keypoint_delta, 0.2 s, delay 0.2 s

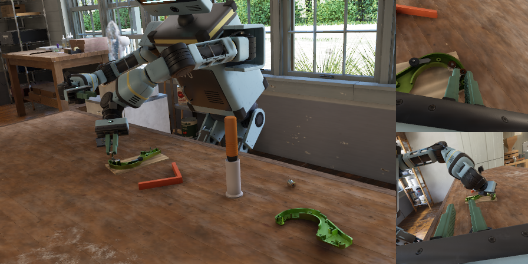R -476 320 1642, 72 0 -70, -70 0 -72, 26. L -332 449 1292, 5 62 -78, -100 1 -5, 11. Base. Camera 1264, -2 30 95, 100 7 0

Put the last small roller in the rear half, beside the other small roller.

R500500500497500496503500503 L500507500511499500489500499 B500500500
